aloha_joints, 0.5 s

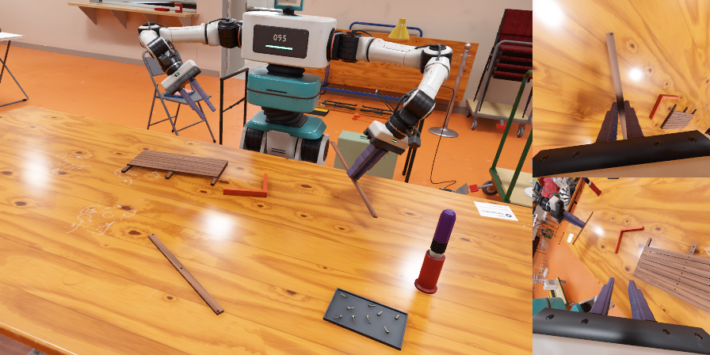R joints 70 72 -73 117 -62 62 14, 389 -161 180, 0 69 -72, 35 -68 -65, 33. L joints 94 68 -109 80 -55 72 43, 473 361 104, 0 -49 -87, 65 -66 37, 15. Torso joints 335. Base. Camera 1522 430 570, -85 -27 -44, -34 94 7
[1.645, 1.191, -1.904, 1.388, -0.960, 1.260, 0.743, 0.12, 1.222, 1.264, -1.280, 2.038, -1.081, 1.082, 0.250, 0.26, 0.335, 0.000, 0.000, 0.000]

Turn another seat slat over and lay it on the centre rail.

[1.497, 1.230, -1.783, 1.575, -0.711, 1.123, 0.511, 0.00, 1.010, 1.252, -1.247, 1.961, -0.730, 0.888, 0.006, 0.22, 0.335, 0.000, 0.000, 0.000]
